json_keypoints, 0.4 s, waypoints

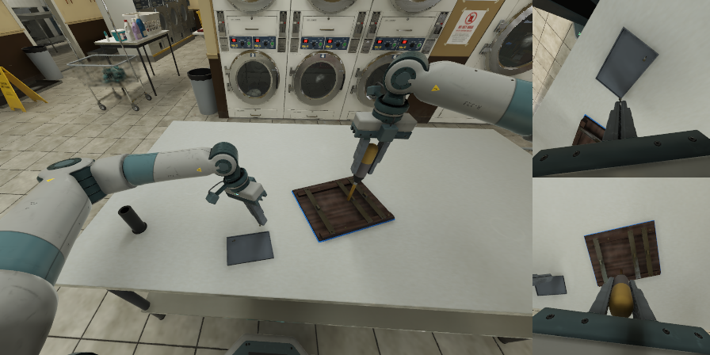R 585 -257 234, 0 0 -100, 0 -100 0, 35. L 503 38 64, -8 -37 -93, 52 78 -35, 2. Base. Camera 138 4 618, 72 4 -70, 5 -100 0
{"right": {"points": [585.4, -257.2, 354.2, 585.0, -229.8, 234.2, 584.8, -284.7, 234.2]}, "left": {"points": [512.3, 81.9, 175.4, 508.7, 46.6, 60.2, 497.3, 29.6, 67.9]}, "base": [0.0, 0.0, 0.000]}

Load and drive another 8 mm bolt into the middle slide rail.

{"right": {"points": [600.3, -144.6, 385.5, 600.0, -121.8, 265.6, 599.8, -166.9, 265.5]}, "left": {"points": [547.7, 117.4, 172.5, 535.6, 57.4, 68.7, 534.4, 41.1, 80.2]}, "base": [0.0, 0.1, 0.000]}
